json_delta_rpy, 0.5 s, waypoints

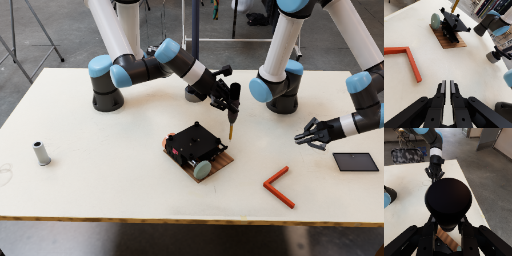R 470 128 301, 14 77 -62, 98 -18 0, 33. L 436 402 122, -19 -80 -57, -88 -12 47, 8. Camera 1334 13 937, -76 -2 -65, -2 100 0

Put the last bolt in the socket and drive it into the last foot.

{"right": {"position": {"x": 31.5, "y": -99.5, "z": -3.1}, "rotation": {"roll": -0.4, "pitch": 0.0, "yaw": 0.1}, "grip": 0.27}, "left": {"position": {"x": -10.4, "y": 70.8, "z": -14.4}, "rotation": {"roll": 23.8, "pitch": 20.7, "yaw": 23.5}, "grip": 0.11}}
